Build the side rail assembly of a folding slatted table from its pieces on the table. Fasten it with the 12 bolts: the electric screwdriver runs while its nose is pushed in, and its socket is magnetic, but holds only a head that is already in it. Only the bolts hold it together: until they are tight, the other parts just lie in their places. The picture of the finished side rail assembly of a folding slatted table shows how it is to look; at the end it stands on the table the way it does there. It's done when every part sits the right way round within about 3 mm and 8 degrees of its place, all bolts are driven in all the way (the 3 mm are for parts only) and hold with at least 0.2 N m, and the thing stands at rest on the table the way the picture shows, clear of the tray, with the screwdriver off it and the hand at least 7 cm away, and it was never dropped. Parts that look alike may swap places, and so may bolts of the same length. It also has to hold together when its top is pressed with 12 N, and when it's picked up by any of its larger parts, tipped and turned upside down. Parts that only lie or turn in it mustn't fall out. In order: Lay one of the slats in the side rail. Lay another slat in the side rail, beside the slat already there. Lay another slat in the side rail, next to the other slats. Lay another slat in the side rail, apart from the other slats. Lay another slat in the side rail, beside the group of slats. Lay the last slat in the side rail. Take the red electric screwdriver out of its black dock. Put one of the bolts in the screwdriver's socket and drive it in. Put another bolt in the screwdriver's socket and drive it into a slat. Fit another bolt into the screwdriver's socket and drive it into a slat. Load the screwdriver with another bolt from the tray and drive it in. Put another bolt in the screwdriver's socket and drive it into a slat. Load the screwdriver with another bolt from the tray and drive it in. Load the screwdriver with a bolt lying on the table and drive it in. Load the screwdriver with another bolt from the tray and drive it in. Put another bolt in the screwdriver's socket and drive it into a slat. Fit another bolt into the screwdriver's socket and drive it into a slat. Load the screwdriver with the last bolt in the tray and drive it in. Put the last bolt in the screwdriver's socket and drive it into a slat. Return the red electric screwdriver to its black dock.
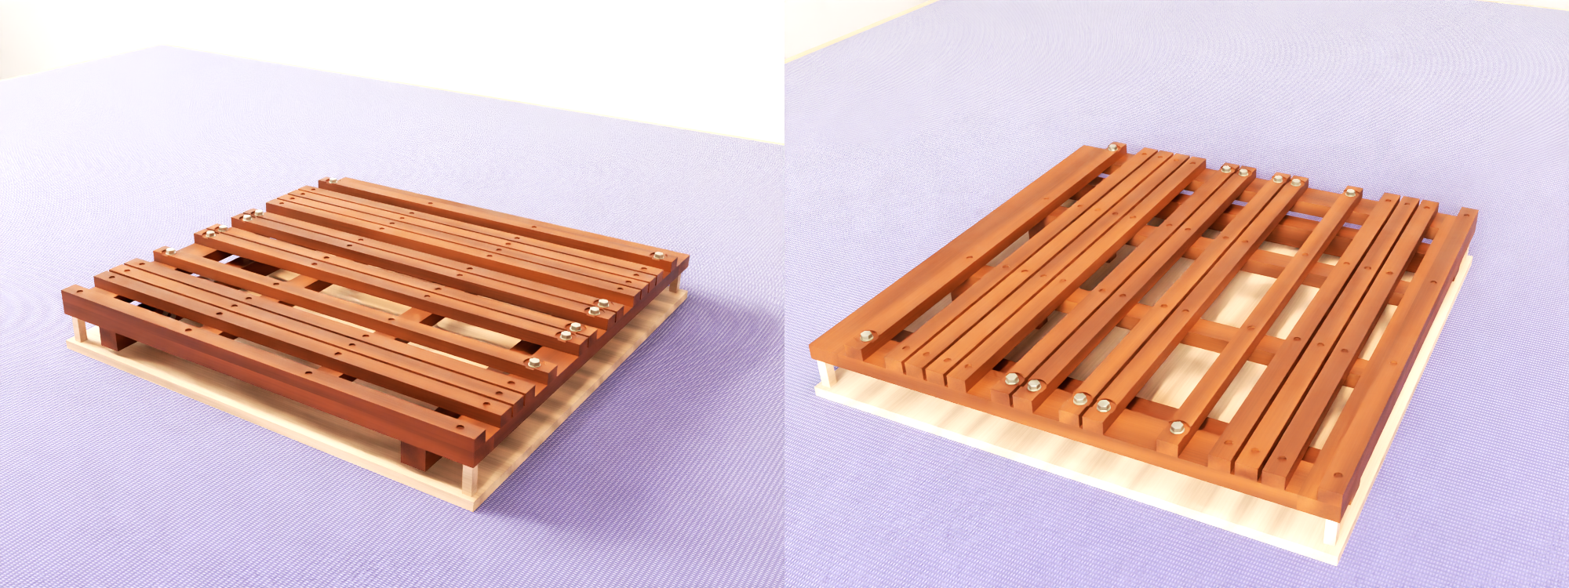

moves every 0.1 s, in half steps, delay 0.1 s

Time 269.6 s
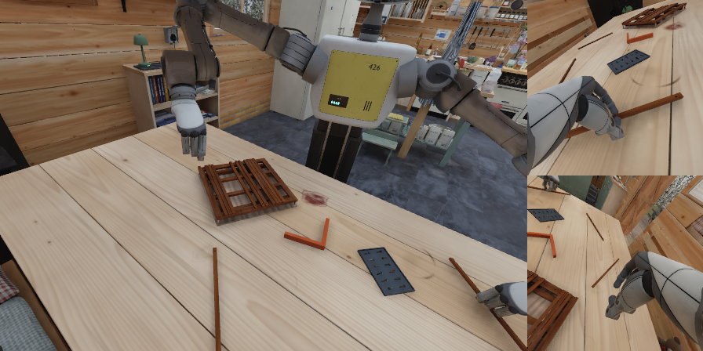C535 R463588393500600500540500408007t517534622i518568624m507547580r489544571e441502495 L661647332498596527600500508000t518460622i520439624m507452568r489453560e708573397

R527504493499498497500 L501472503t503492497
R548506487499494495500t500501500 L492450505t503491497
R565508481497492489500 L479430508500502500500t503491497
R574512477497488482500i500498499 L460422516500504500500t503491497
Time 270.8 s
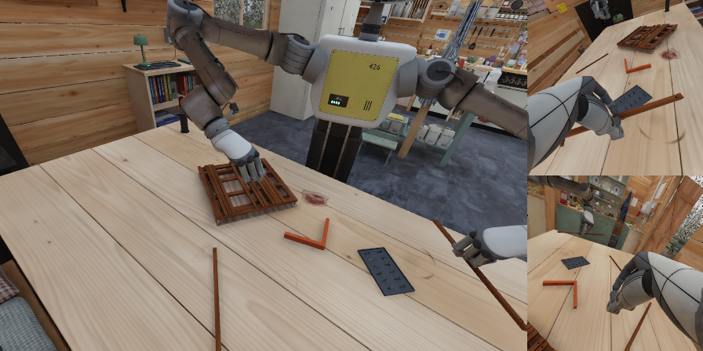C535 R507596378541591502562474426000t519543620i519559621m507547576r489544568e440522465 L629612343504597522600497497000t518460622i520439624m507452568r489453560e710558393

R586516470493478468500r500500503e508638456 L413438532496508500500t504491496
R585516471495480469500m500500502e519642453 L415438533498508499500t504492497
R585518471495480469500m500500502e533640450 L415438533498508499500t504492497
R588518469495480469500e548640447 L417440534497508498500t504491496
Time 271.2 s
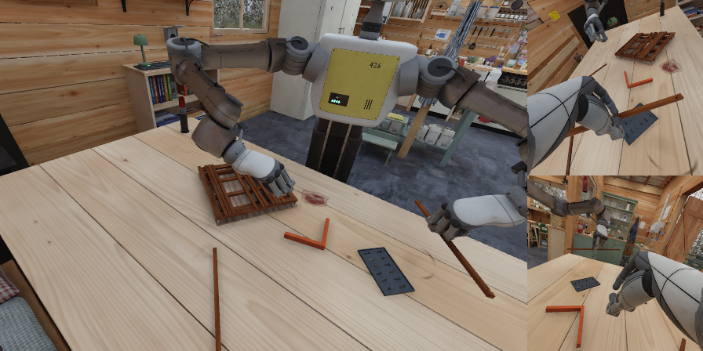C535 R526599372559581507565458437000t518538622i519563624m507547579r489544571e444550456 L611599350507598519600495492000t518460622i520439624m507452568r489453560e701556385

R587514468492480470500 L416436531496508500500t504491496
R587518471494480471500 L417440534496510500500t504491496
R588518469495478469500e587618440 L417440534496510500500t504492497
R588518469494478471500 L418440532496508500500t504492497
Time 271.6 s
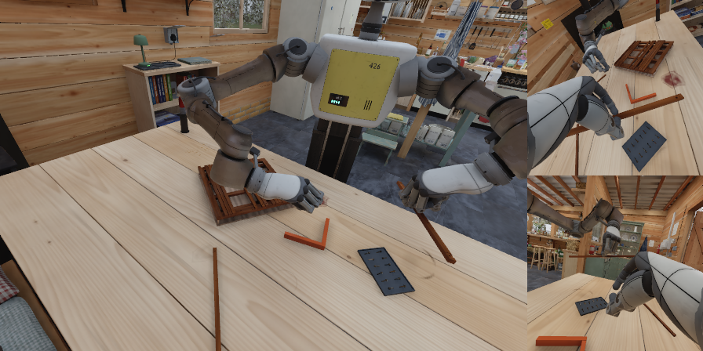C535 R545602365573567515563442449000t518538622i519563624m507547580r489544571e458574444 L593586356509598515599493485000t518460622i520439624m507452568r489453560e689552376

R587520471496480472500 L420440532497506498500t504491497
R584514473497484475500e605572446 L428440531498506499500t504491496
R574514477497488482500 L436446529497506501500t504491496
R562510481497492489500 L447456522t504491496
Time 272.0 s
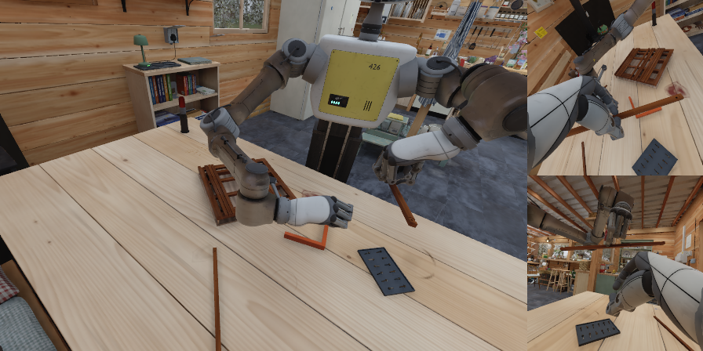C535 R563606359582551525557428460000t518538622i519563624m507547580r489544571e479590433 L576574361511599513598491480000t518460622i520439624m507452568r489453560e674547369

R549506485 L459464518t504492497
R534504490498500499500 L473474514t504492497
Lt504491496
L498496503t504491496
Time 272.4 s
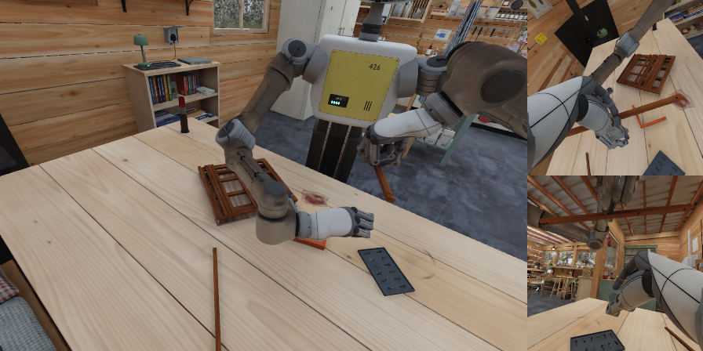C535 R572607356583548526555426462000t518538622i519563624m507547580r489544571e486591429 L569568364511599512597491479000t518460622i520439624m507452568r489453560e668544367

R501498503500500500500 Lt504491496
R501498503 Lt504491497
Lt504492497
Lt504491496
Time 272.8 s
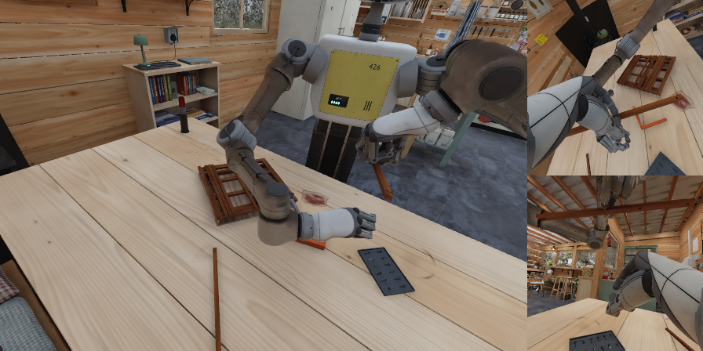C535 R572607356583548526555426462000t518538622i519563624m507547580r489544571e486591429 L569568364511599512598492479000t518460622i520439624m507452568r489453560e668544367

Lt504491496
Lt504491496
Lt504491497
Lt504491497
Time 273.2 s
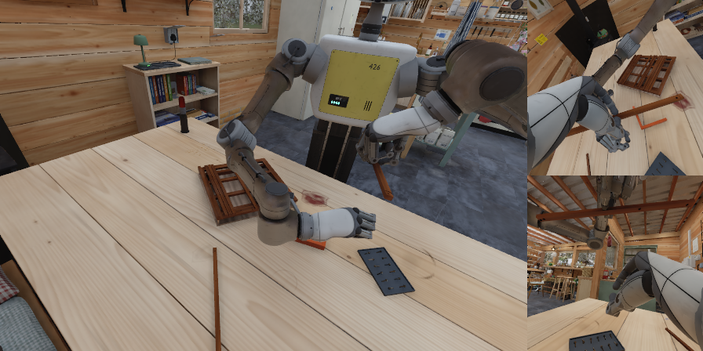C535 R572607356583548526555426462000t518538622i519563624m507547580r489544571e486591429 L569568364511599512598492480000t518460622i520439624m507452568r489453560e668544367

Lt504491496
Lt504491496
Lt504491496
Lt504491496
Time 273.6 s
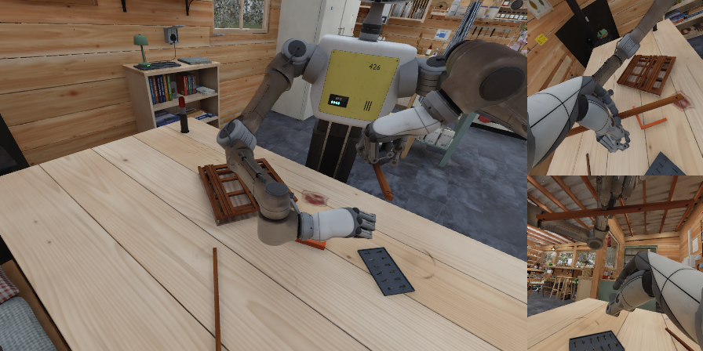C535 R572607356583548526555426462000t518538622i519563624m507547580r489544571e486591429 L569568364511599512598492480000t518460622i520439624m507452568r489453560e668544367

Lt504491496
Lt504491496
Lt504491496
Lt504491496
Lt504491497
Lt504491497
Lt505491496i501508496
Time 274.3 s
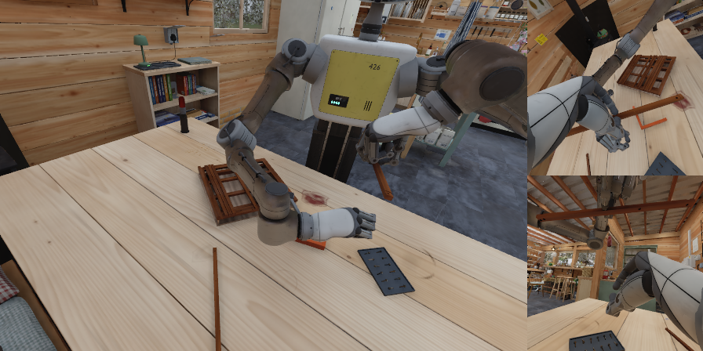C535 R572607356583548526555426462000t518538622i519563624m507547580r489544571e486591429 L569568364511599512598492480000t518460622i520439624m507452568r489453560e668544367

Lt505491496
Lt505491496
Lt505491496
Lt505491496
Lt505491496
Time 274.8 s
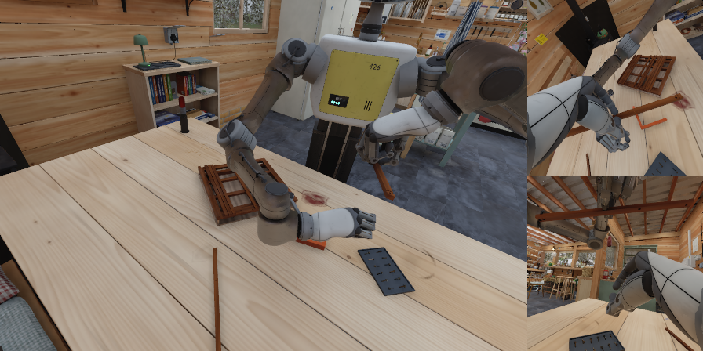C535 R572607356583548526555426462000t518538622i519563624m507547580r489544571e486591429 L569568364511599512598492479000t518460622i519439624m507452568r489453560e668544367

Lt505491496
Lt505491496
Lt505491496
Lt505491496
Lt505491496
Lt505491496
Lt505491496
Lt505491496
Lt505491496
Lt505491496
Lt505491496
Lt505491496
Lt505491497
Lt505491497
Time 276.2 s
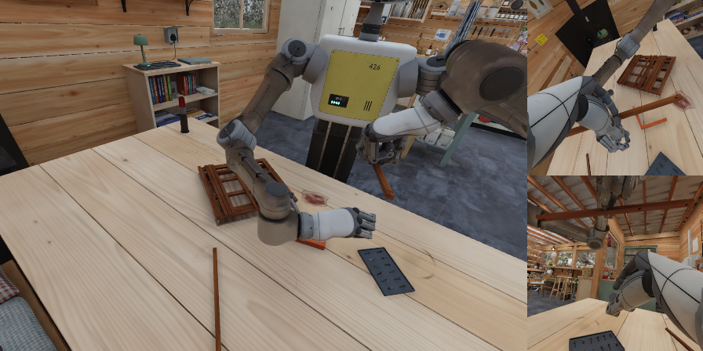C535 R572607356583548526555426462000t518538622i519563624m507547580r489544571e486591429 L569568364511599512598492480000t518460622i519439624m507452568r489453560e668544367

Lt505491496
Lt505491496
Lt505491496
Lt505491496
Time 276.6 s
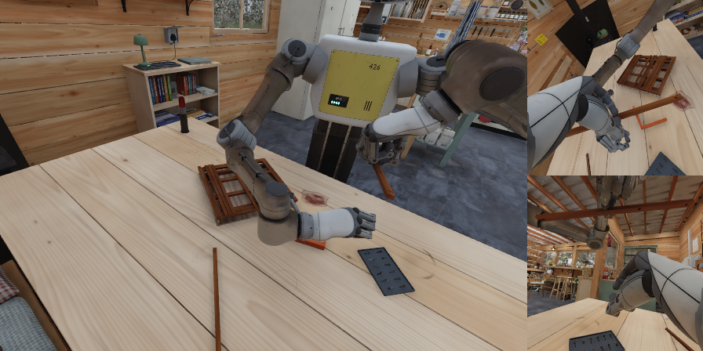C535 R572607356583548526555426462000t518538622i519563624m507547580r489544571e486591429 L569568364511599512598492480000t518460622i519439624m507452568r489453560e668544367

Lt505491496
Lt505491496
Lt505491496
Lt505491496
Lt505491496
Lt505491496
Lt505491497
Lt505491497
Lt505491496
Lt505491496
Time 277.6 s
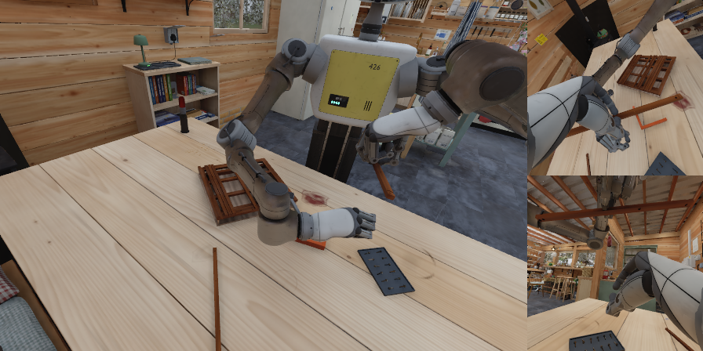C535 R572607356583548526555426462000t518538622i519563624m507547580r489544571e486591429 L569568364511599512598492480000t518460622i519439624m507452568r489453560e668544367

Lt505491496
Lt505491496
Lt505491496 B500500499
Lt505491496 B499500493
Lt505491496 B499500484
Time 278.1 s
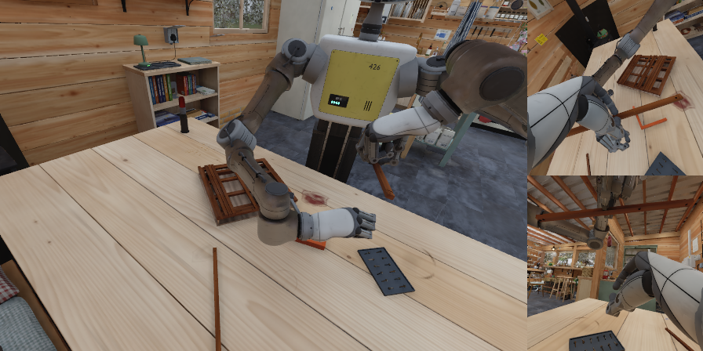C535 R572607356583548526555426462000t518538622i519563624m507547580r489544571e486591429 L569568364511599512597492479000t518460622i519439624m507452568r489453560e668544367

Lt505491496 B498500474
Lt505491497 B497500465
Lt505491497 B496500456
Lt505491496 B495500448
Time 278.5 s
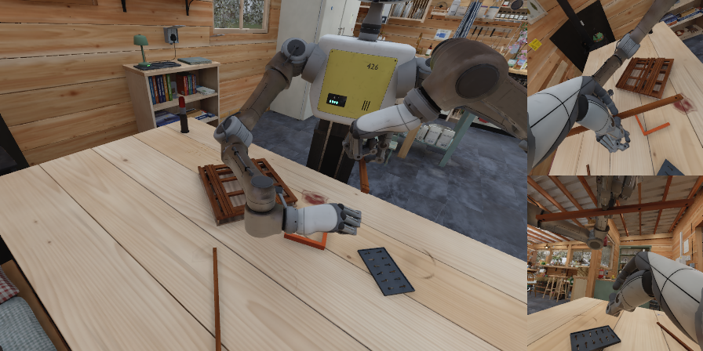C535 R560607359585549519552426457000t518538622i519563624m507547580r489544571e480591442 L557568368512599511595492471000t518460622i519439624m507452568r489453560e654544361

Lt505491496 B495500441
Lt505491496 B494500434
Lt505491496 B494500428
Lt505491496 B493500423
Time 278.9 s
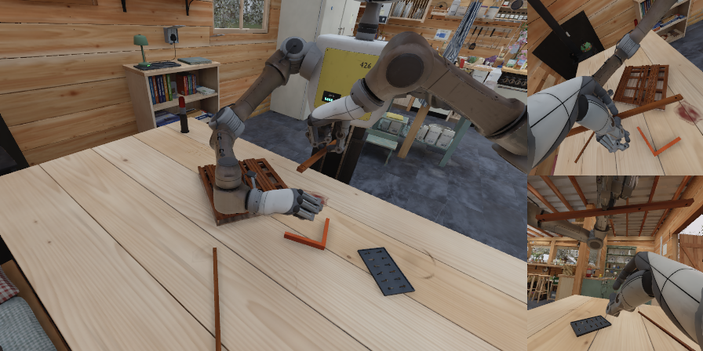C535 R537607370587549503543426449000t518538622i519563624m507547580r489544571e472591467 L535568379514599509589492454000t518460622i519439624m507452568r489453560e628544355

L500498504t505491496 B493500420
Lt505491497 B493500418
Lt505491497 B493500417
Lt505491496 B493500417
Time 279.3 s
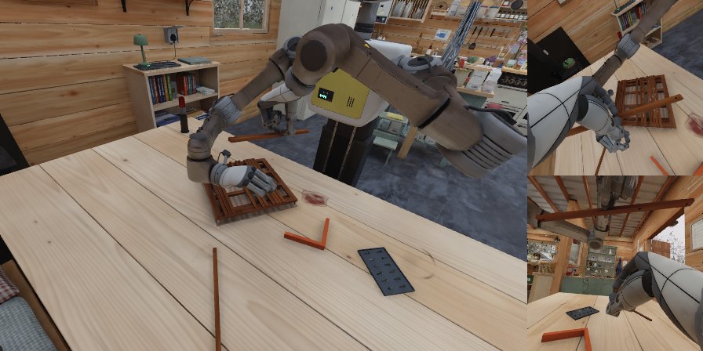C535 R509607390586548482530426440000t518538622i519563624m507547580r489544571e469591500 L510568399515599505575492435000t518460622i519439624m507452568r489453560e594544353

Lt505491496 B493500418
Lt505491496 B493500421
Lt505491496 B493500424
Lt505491496 B494500428
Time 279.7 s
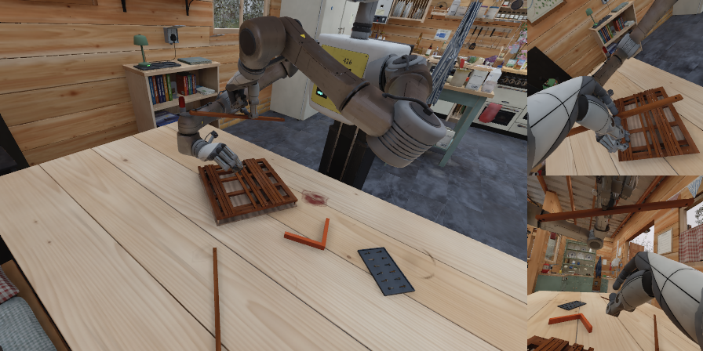C535 R486607416579548463514426435000t518538622i519563624m507547580r489544571e474591532 L489568425516599501557491419000t518460622i519439624m507452568r489453560e561544360

Lt505491496 B494500434
Lt505491497 B495500440
Lt505491497 B496500448
Lt505491496 B496500456
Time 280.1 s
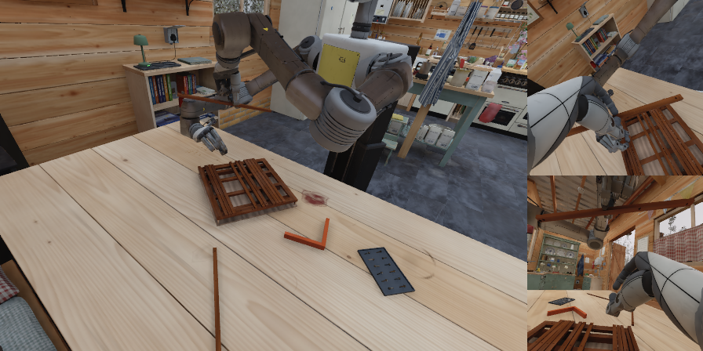C535 R475607438572548450503426433000t518538622i519563624m507547580r489544571e481591551 L479568446516599498543491410000t518460622i519439624m507452568r489453560e542544368

Lt505491496 B496500465
Lt505491496 B498500474
Lt505491496 B499500484
Lt505491496 B499500493
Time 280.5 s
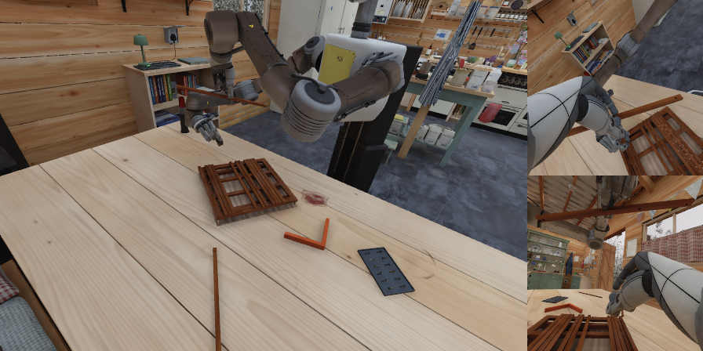C535 R469607453565548442495426433000t518538622i519563624m507547580r489544571e488591565 L475568461516599496532491406000t518460622i519439624m507452568r489453560e527544377

Lt505491496
Lt505491496
Lt505491497
Lt505491497
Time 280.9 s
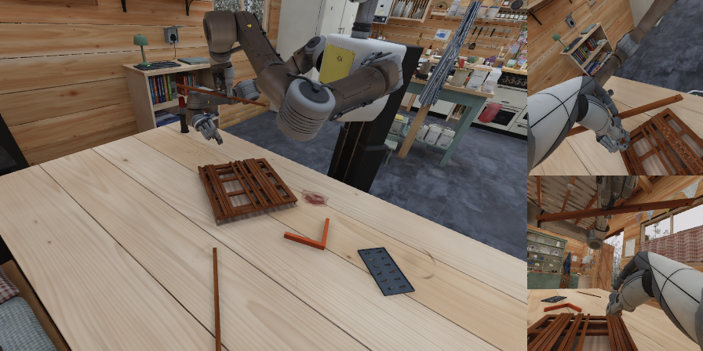C535 R469607454565548441495426433000t518538622i519563624m507547580r489544571e488591565 L474568461516599496532492406000t518460622i519439624m507452568r489453560e527544377

Lt505491496
Lt505491496
Lt505491496
Lt505491496
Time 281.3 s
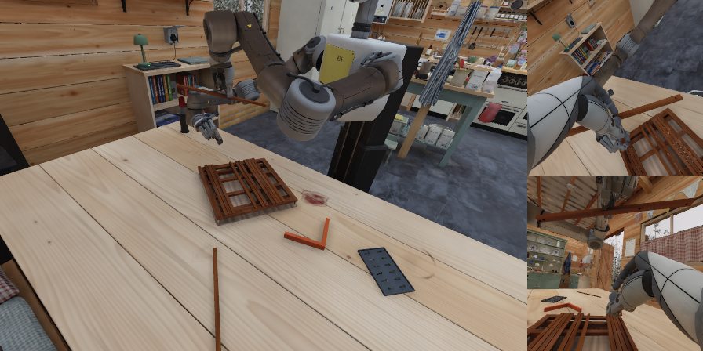C535 R469607454565548441495426433000t518538622i519563624m507547580r489544571e488591565 L474568461516599496532492406000t518460622i519439624m507452568r489453560e527544377

Lt505491496
Lt505491496
Lt505491497
Lt505491497
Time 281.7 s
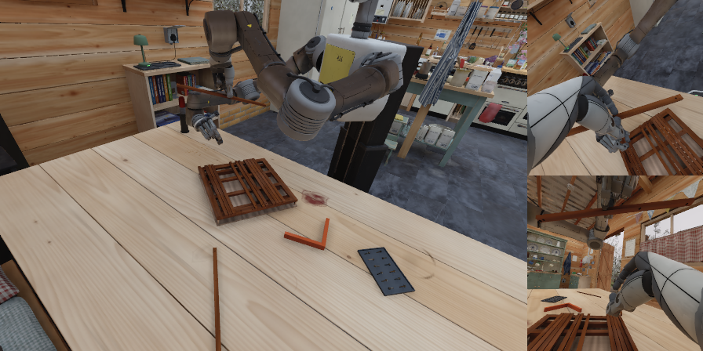C535 R469607454565548441495426433000t518538622i519563624m507547580r489544571e488591565 L474568461516599496532492406000t518460622i519439624m507452568r489453560e527544377

Lt505491496
Lt505491496
Lt505491496
Lt505491496
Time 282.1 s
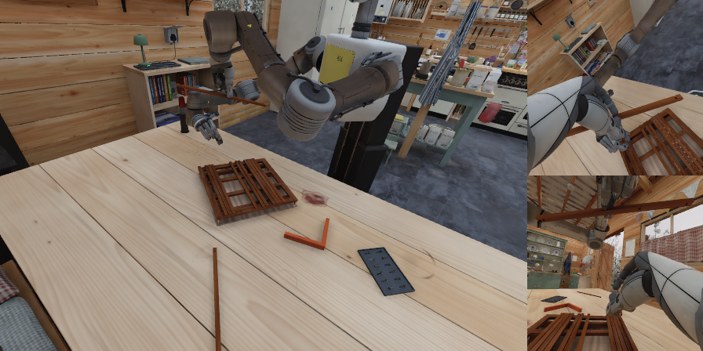C535 R469607454565548441495426433000t518538622i519563624m507547580r489544571e488591565 L474568461516599496532492406000t518460622i519439624m507452568r489453560e527544377

Lt505491496
Lt505491496
Lt505491496
Lt505491497
Lt505491497
Lt505491496
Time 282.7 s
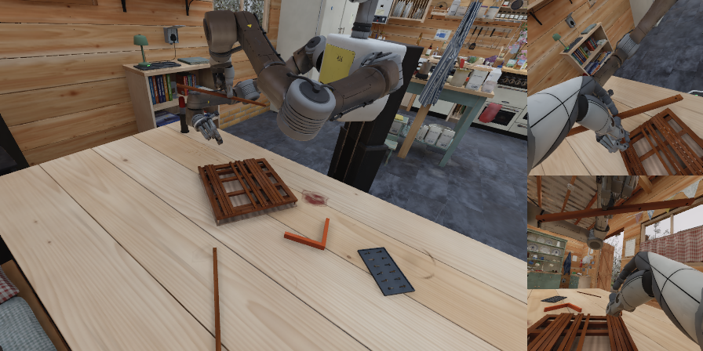C535 R469607454565548441495426433000t518538622i519563624m507547580r489544571e488591565 L474568461516599496532492406000t518460622i519439624m507452568r489453560e527544377

Lt505491496
Lt505491496
Lt505491496
Lt505491496
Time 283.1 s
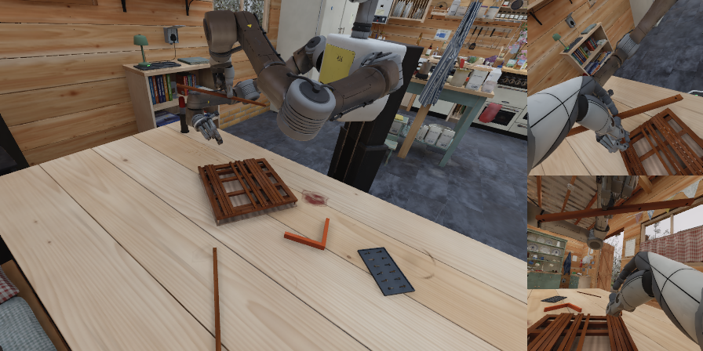C535 R469607454565548441495426433000t518538622i519563624m507547580r489544571e488591565 L474568461516599496532492406000t518460622i519439624m507452568r489453560e527544377

Lt505491496
Lt505491496
Lt505491497
Lt505491497
Lt505491496
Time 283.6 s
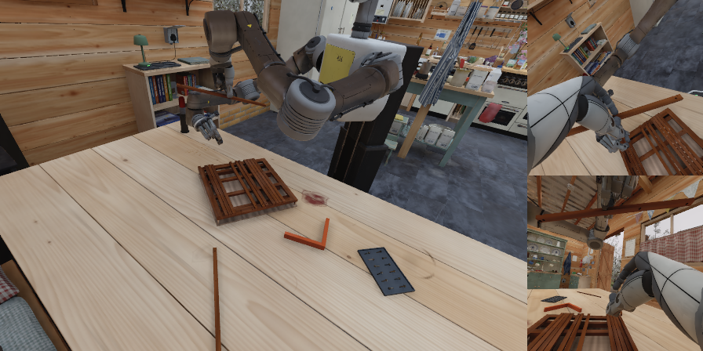C535 R469607454565548441495426433000t518538622i519563624m507547580r489544571e488591565 L474568461516599496532492406000t518460622i519439624m507452568r489453560e527544377

L504500500t505491496
R501500503 L512510491t505491496
R500504504 L517514475500504500500t505491496
R499506506502500501500 L506488455498512499500t505491496
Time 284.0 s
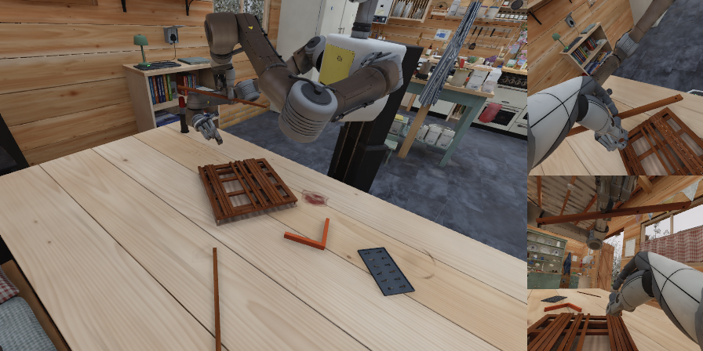C535 R469608454565548441495426433000t518538622i519563624m507547580r489544571e488591565 L476570459516599496531492405000t518460622i519439624m507452568r489453560e530545375

R499506506 L494456440497520498500t505491496
R498508508503500502500 L496436432495528497500t505491496
R497510510505502503500 L513436435495534497500t505492497
R497510510507502504500 L552462452492538498500t505492497
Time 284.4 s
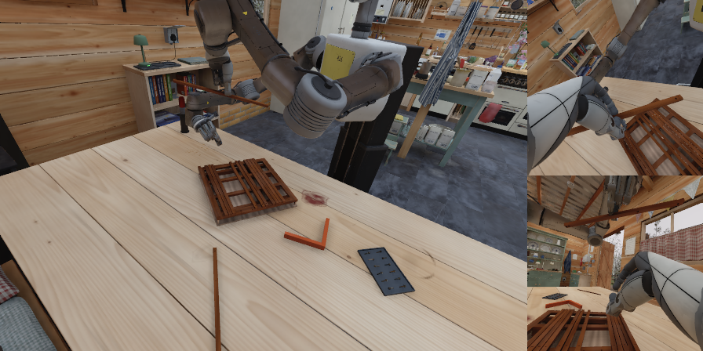C535 R468610455564550442496427432000t518538622i519563624m507547580r489544571e488591566 L476561447516598492516489402000t518460622i519439624m507452568r489453560e531540373

R497510510507502504500 L588494473492538498500t505491496
R497512510507500504500 L604522494493538496500t505491496
R496514511507500504500 L603536508491538495500t505491496
R492516514507502504500 L595552517491538495500t505492497
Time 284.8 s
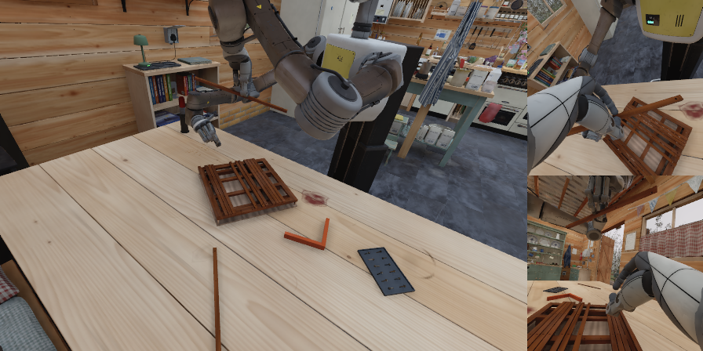C535 R466613457562555445497431428000t518538622i519563624m507547580r489544571e488590567 L496562442513597482485484402000t518460622i519439624m507452568r489453560e537540368

R492514514509502505500 L586562519494538494500t505492497
R495514513509502505500 L577574520494538494500t505491497
R496514511509502505500 L569584520494538494500t505491496
R496514511507502504500 L559594519493538496500t505491496
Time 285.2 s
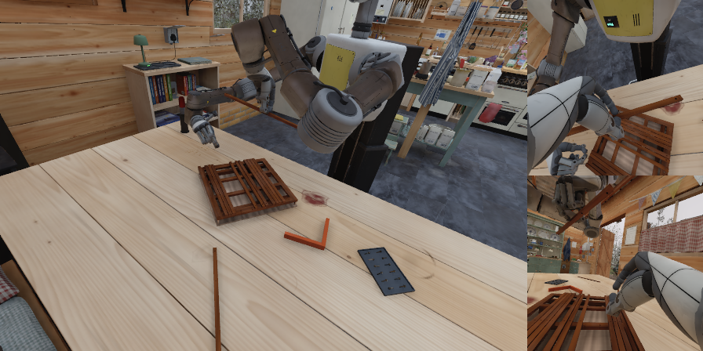C535 R464617460559561447498435424000t518538622i519563624m507547580r489544571e487589569 L512578446510596474458480411000t518460622i519439624m507452568r489453560e538549368

R496512511507500504500 L549598515493538496500t505491496
R496512511507500504500 L538600514495538497500t505492496e494558522
R494512510507502504500 L531602511495538497500t505492496e490538520
R497510510505502503500 L525602508495538497500t505492497
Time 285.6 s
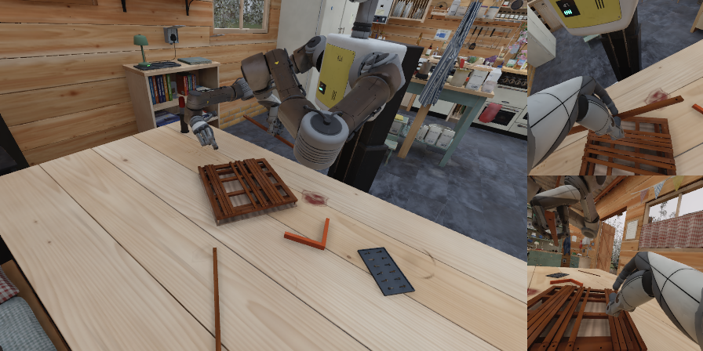C535 R463620462557565450500439421000t518538622i519563624m507547580r489544571e487588570 L520600448504594467435478427000t518460622i519439624m507452568r489453560e537560372

R498508508505500503500 L521600508494536499500t505491497e489534522
R499506506505500503500 L516598505496532500500t505491497e488526521
R499506506e494492499 L512596503496528500500t505491497
R499506506502502501500 L508590502498522499500t505492496
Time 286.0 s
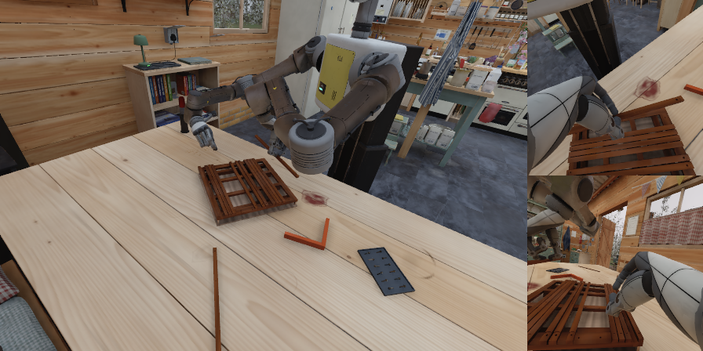C535 R462623463556567452500442419000t518538622i519563624m507547580r489544571e486587571 L523622449498593463419477446000t518460622i519439624m507452568r489453560e535568377

R499504506502500501500 L505578503500516500500t505492496
R500504504502500501500 L506556501499508502500t505492496
R501502503 L503534502499504502500t505492497
L502518501t505492497
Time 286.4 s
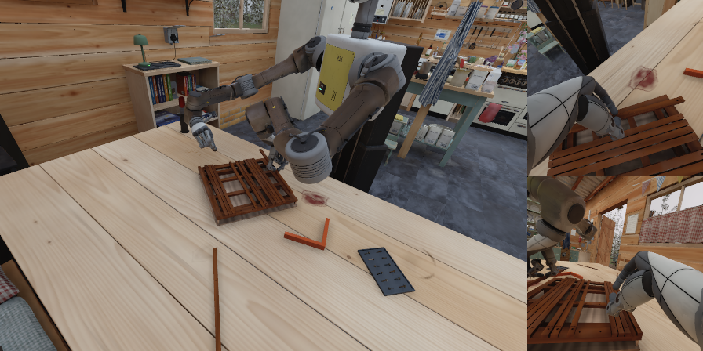C535 R461624464556568452500442418000t518538622i519563624m507547580r489544571e486587571 L524634449496593462415477453000t518460622i519439624m507452568r489453560e536575380

R501500503 L502512501t505492497
L502508501t505492497
L502506501t505492497
Lt505492497
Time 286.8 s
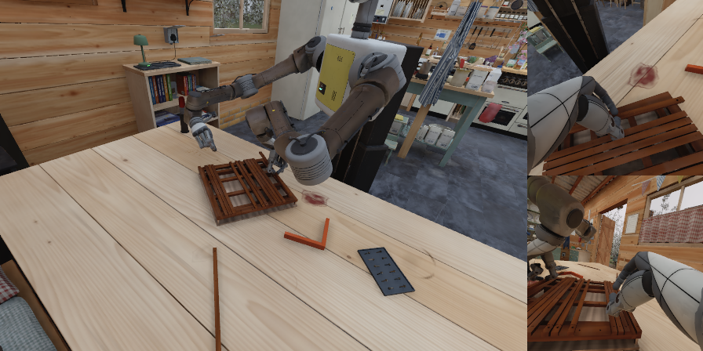C535 R461624464556568452500442418000t518538622i519563624m507547580r489544571e486587572 L524637449495593463415477453000t518460622i519439624m507452568r489453560e537577380

L503500499t505491497
Lt505491497
Lt505492497
Lt505492496
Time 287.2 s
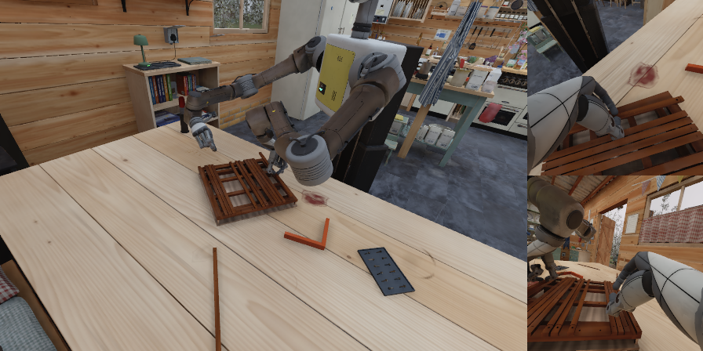C535 R461624464556568452500442418000t518538622i519563624m507547580r489544571e486587571 L524637449495593463415477453000t518460622i519439624m507452568r489453560e537577380

Lt505492496
Lt505492497
Lt505492497
Lt505492497
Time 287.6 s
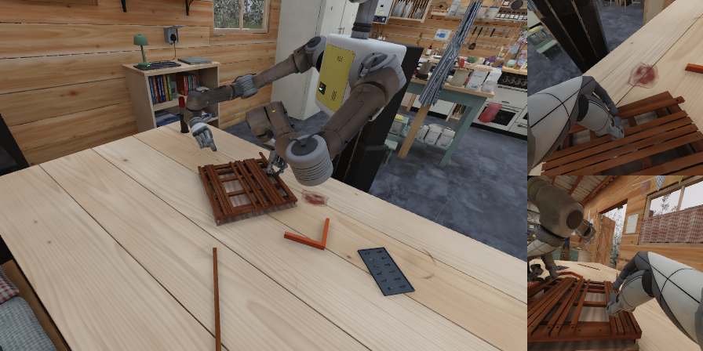C535 R461624464556568452500442418000t518538622i519563624m507547580r489544571e486587571 L524637449495593463415477453000t518460622i519439624m507452568r489453560e537577380

Lt505492497
L502500501t505492497
Lt505492497
Lt505492497
Lt505492497
Lt505492497
Lt505492497
Lt505492497
Lt505492497
Lt505492497
Lt505492497
Lt505492497
Lt505492497
Lt505492497
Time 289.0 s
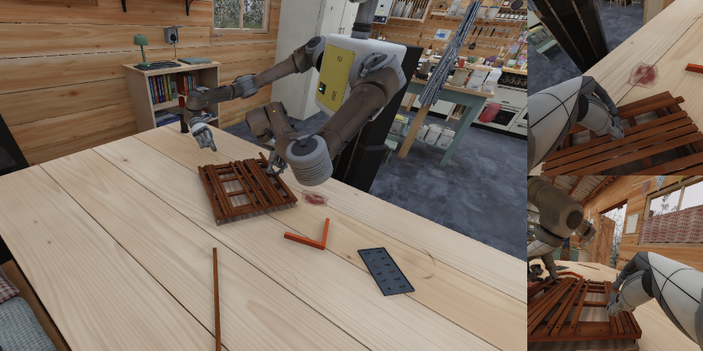C535 R461624464556568452500442418000t518538622i519563624m507547580r489544571e486587571 L524638449495593463415477453000t518460622i519439624m507452568r489453560e537577380

Lt505492497
Lt505492497
Lt505492497
Lt505492497
Lt505492497
Lt505492497
Lt505492497
Lt505492497
Lt505492497
Lt505492497
Lt505492497
Lt505492497
Lt505492497
Lt505492497
Lt505492497
Lt505492497
Lt505492497
Lt505492497
Lt505492497
Lt505492497
Lt505492497
Lt505492497
Lt505492497
Lt505492497
Lt505492497
Lt505492497
Lt505492497
Lt505492497
Lt505492497
Lt505492497
Lt505492497
Lt505492497
Lt505492497
Lt505492497
L498506499501498494500t505492497
L496514500503494488500t505492497
L497516501502494489500t505492497
L500514500t505492497
